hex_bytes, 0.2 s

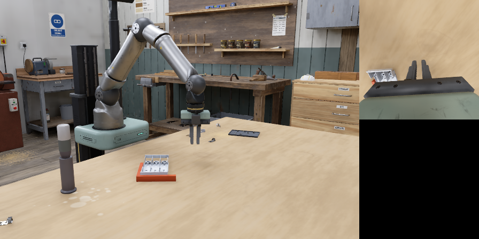R 59 356 1216, -1 100 1, 100 1 2, 13. Base. Camera 430, 0 22 98, 100 0 0

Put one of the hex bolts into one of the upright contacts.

800800800800800800E2A800B047FF
